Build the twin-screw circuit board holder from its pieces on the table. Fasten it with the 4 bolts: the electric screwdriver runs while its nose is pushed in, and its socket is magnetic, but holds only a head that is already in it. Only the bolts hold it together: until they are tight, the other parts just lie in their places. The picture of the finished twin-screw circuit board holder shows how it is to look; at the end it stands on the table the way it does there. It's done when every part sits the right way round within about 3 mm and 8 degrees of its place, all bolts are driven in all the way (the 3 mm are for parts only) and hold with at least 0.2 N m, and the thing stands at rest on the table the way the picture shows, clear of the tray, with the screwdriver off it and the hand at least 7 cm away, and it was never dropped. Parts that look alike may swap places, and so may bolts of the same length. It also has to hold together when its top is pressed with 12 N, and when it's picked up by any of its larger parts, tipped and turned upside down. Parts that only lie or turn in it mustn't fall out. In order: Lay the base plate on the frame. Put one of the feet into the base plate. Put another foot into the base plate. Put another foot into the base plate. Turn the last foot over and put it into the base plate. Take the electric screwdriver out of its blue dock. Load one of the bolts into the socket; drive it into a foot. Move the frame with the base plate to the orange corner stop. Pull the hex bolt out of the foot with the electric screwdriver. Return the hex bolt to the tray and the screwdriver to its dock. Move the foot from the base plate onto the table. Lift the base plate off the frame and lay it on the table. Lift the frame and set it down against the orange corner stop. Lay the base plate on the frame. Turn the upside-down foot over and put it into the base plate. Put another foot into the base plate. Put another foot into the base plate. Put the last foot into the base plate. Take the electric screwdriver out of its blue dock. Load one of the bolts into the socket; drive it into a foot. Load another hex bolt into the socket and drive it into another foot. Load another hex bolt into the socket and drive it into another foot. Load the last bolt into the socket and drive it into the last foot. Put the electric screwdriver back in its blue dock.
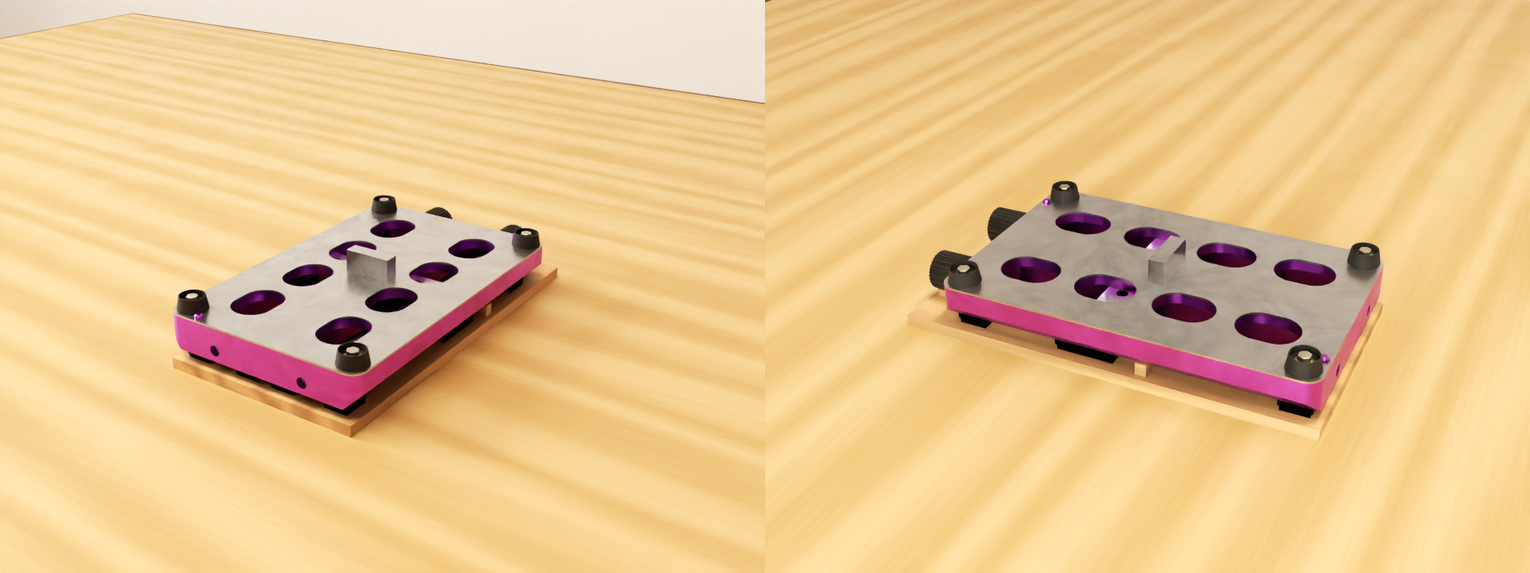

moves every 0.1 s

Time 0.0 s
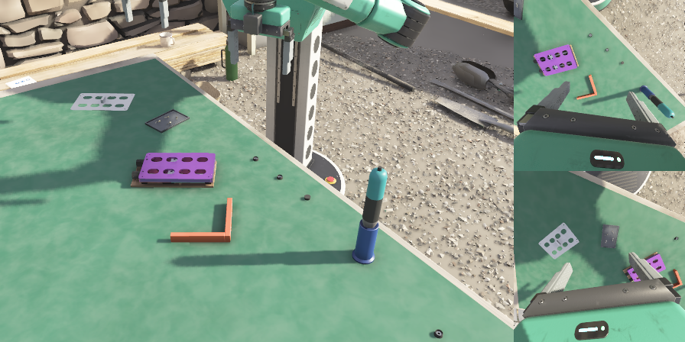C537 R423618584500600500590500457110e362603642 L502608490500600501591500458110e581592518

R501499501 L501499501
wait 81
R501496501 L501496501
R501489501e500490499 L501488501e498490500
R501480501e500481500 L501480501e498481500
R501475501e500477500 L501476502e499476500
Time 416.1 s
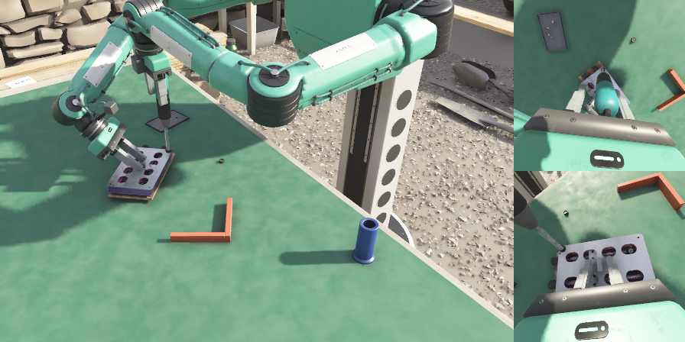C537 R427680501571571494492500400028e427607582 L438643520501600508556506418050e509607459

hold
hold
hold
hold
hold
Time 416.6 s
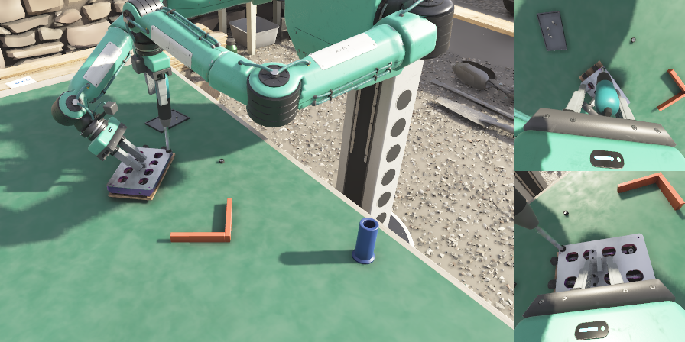C537 R427680501571571494492500400028e427607582 L438643520501600508556506418050e509607459

hold
hold
hold
hold
hold
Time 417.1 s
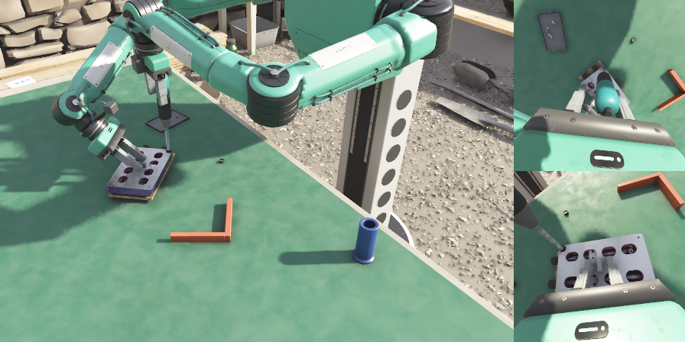C537 R427680501570571494492500400028e427607582 L438643520501600508556506418050e509607459

hold
hold
R502499501500500500472
R502499501500501501500
hold
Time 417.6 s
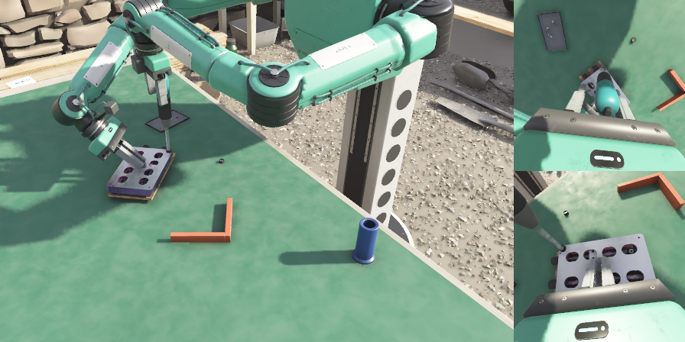C537 R427680501570571494491500400009e427606583 L438643520501600508556506418051e509607459

R501499500500500500500
hold
hold
hold
hold
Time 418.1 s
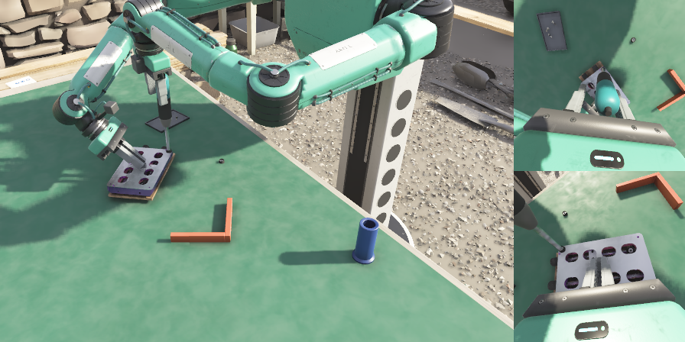C537 R427680501570571492490499401008e427607583 L438643520501600508556506418051e509607459

hold
hold
R501500501
R501501501
R501503501
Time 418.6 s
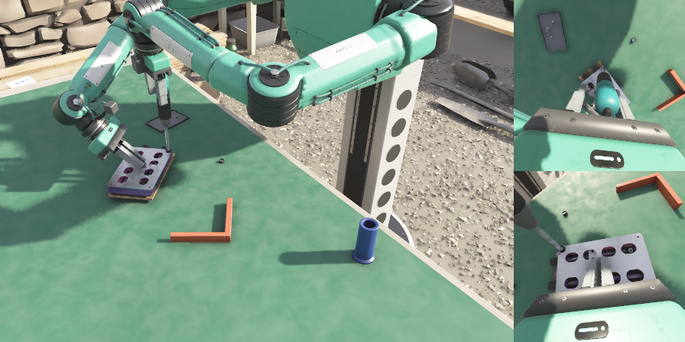C537 R427680501570571492490499401008e427607583 L438643520500600508556506418050e509607459

R501505501
R501507501
R501509501
R502511502
R502513502
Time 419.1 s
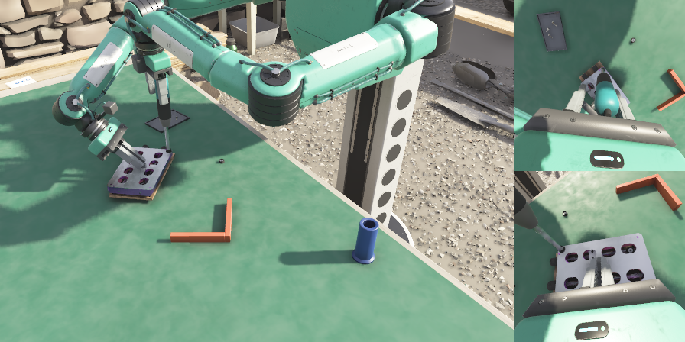C537 R427680501571570492490499401008e427608583 L438642520500600508556506418050e509607459

R502515503
R501516503
R501517502
hold
hold
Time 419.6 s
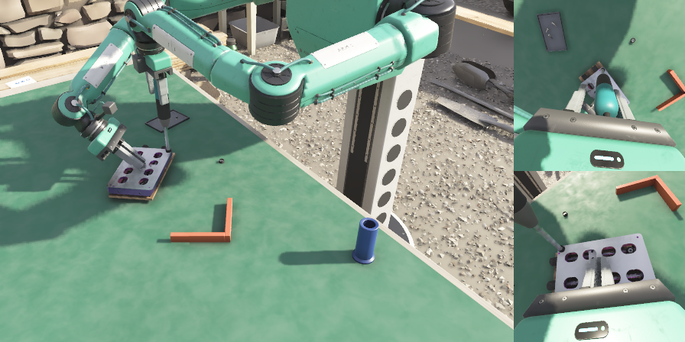C537 R427680501572569492490498401008e428609582 L439642520500600508556506418050e509607459

hold
R502517503
hold
hold
hold
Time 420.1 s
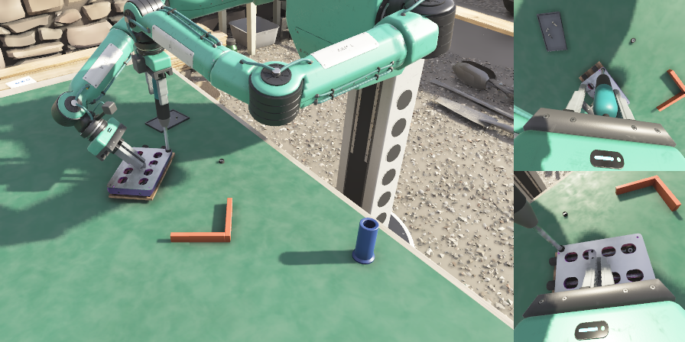C537 R427680501572569492490498401008e428609582 L439642520500600508556506418050e509607459

hold
hold
hold
hold
hold
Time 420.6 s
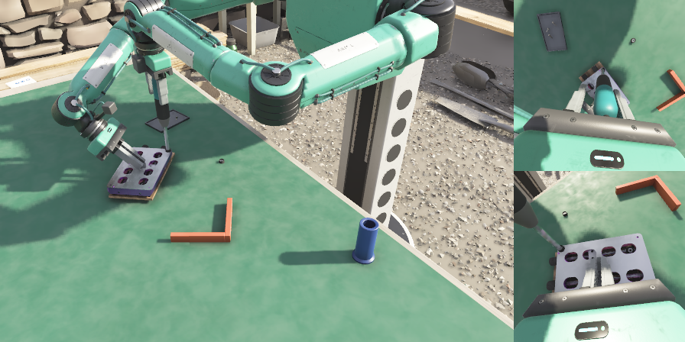C537 R427680501572569492490498401008e428609582 L439642520500600508557506418050e509607459

hold
hold
hold
hold
hold
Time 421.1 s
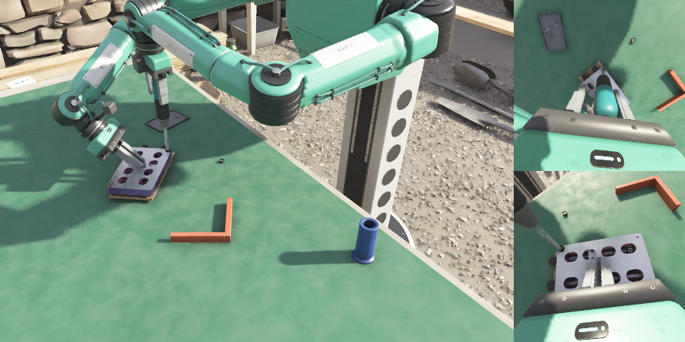C537 R427680501572569492490498401008e428609582 L439642520500600508557506418050e509607459

hold
hold
hold
hold
hold
